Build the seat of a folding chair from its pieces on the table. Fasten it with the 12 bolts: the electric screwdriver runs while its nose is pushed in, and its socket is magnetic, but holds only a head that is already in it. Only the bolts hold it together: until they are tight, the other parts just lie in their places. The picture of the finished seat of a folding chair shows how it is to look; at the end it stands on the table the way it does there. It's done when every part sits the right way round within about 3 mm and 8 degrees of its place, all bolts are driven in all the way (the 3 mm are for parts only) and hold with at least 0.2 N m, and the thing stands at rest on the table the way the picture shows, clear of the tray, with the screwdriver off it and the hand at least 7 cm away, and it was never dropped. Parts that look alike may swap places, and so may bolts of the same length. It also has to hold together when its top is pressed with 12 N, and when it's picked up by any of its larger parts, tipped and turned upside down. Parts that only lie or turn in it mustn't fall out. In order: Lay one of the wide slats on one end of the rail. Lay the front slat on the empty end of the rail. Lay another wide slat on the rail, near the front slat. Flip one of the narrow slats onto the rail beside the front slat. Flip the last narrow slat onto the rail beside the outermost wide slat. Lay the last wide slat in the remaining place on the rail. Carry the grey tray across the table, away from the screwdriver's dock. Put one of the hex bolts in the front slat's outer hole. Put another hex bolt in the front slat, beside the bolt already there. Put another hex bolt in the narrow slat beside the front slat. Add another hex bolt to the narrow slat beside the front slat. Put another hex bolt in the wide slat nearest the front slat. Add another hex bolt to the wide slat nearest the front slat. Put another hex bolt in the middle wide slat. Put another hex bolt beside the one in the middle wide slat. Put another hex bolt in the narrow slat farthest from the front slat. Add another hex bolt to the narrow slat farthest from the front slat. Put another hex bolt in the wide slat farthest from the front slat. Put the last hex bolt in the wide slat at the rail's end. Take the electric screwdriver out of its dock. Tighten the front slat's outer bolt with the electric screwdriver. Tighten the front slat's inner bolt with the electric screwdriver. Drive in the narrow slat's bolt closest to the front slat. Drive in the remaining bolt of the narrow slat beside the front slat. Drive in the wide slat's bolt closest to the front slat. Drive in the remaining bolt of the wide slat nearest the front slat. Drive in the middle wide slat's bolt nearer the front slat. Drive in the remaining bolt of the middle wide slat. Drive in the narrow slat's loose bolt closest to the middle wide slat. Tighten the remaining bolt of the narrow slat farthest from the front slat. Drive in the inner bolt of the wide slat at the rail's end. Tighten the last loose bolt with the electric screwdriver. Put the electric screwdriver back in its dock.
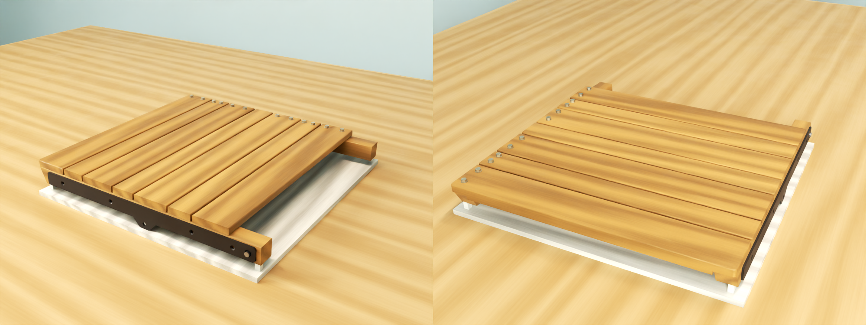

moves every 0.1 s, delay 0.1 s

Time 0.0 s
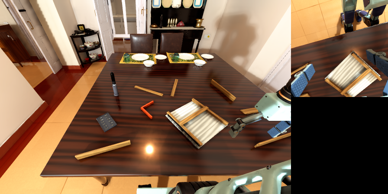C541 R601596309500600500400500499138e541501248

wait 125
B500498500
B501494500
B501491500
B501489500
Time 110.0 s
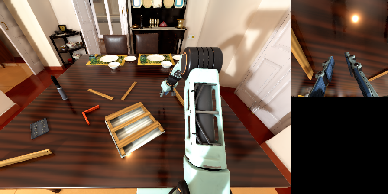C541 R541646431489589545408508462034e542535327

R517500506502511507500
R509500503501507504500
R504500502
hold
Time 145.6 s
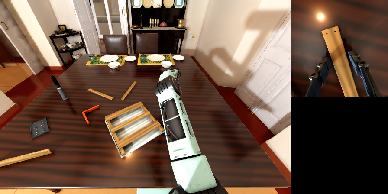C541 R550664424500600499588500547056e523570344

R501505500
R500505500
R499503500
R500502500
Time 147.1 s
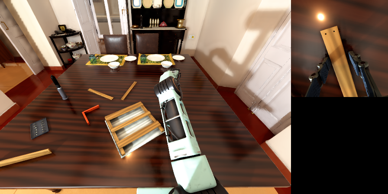C541 R550665424500600499588501547056e524571344

R500497500
hold
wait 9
R500500500500500500460
R500500500500500500460
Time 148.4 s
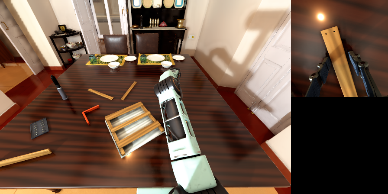C541 R550664424500600500588501547056e524570344

R500500500500500500460
R500500500500500500460
R500500500500500500490
R500500500500500500490
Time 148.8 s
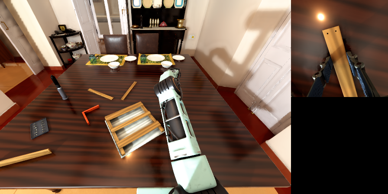C541 R550664424500600499588501547043e524570344

R500500500500500500490
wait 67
R500498500
R500489500
R500479500
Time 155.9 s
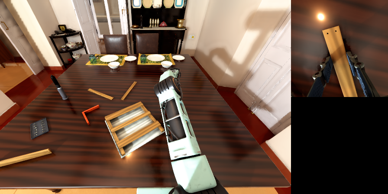C541 R550664424500600499588501547043e524570344

R499471500500498500500
R497469499500494500500
R494473497499488500500
R491480495499482500500
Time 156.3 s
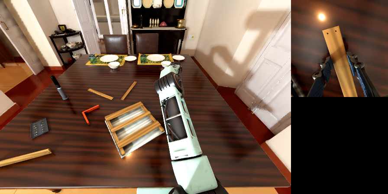C541 R549652424499600500585501553043e523563342

R489489494500475500500
R487495492500471500500e487487493
R486499491499469500500
R485499492499469500500
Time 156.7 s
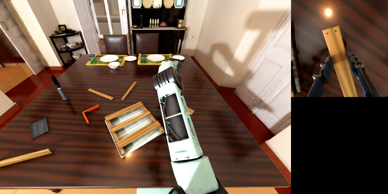C541 R544648421499600500559501581043e519557339

R485500492500469500500
R485499493500469500500
R485499492500469500500
R486499492500469500500
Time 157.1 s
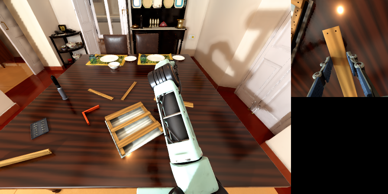C541 R538648418500600499515501599043e516552336

R485499491499469500500
R485499492499469500500
R485500492500469500500
R485499493500469500500
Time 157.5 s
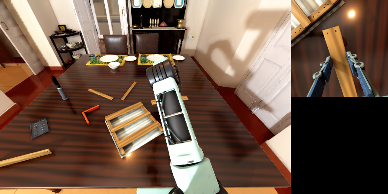C541 R532648415500600499469501595043e515547333

R485499493500468500500
R486499492500469500500
R486499491500469500500
R485499492499469500500
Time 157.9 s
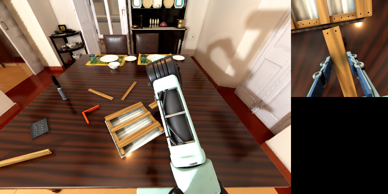C541 R525647412500600500429501570043e514542330

R485500492499469500500
R485500492500469500500e497493494
R485499492500468500500
R485499492500469500500
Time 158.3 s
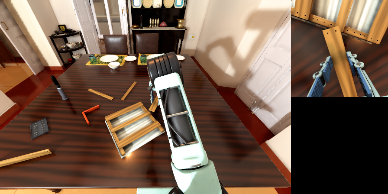C541 R519647408501600499405501530043e514540328

R485499492500469500500
R486500492500469500500
R486500493499469500500
R485500492499469500500
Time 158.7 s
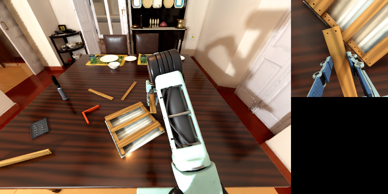C541 R513647405501600500401501489043e514537327

R485499492500469500500
R486499492500469500500
R486499493500470501500
R485499493500469501500
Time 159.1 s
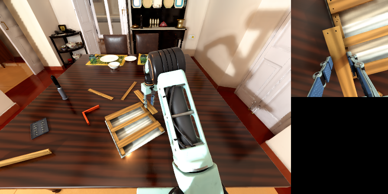C541 R505647401501600499420500440043e515534325

R485499492500468500500
R485500491500469500500
R485499492500470500500
R485499492500468500500e498496496
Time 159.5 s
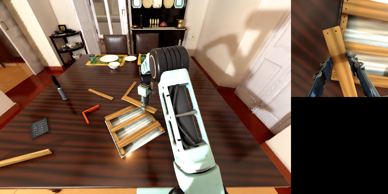C541 R499647398501600500456500410043e516533324

R485499492500469500500
R485500492500469500500
R486499492500469500500
R486499492500469501500
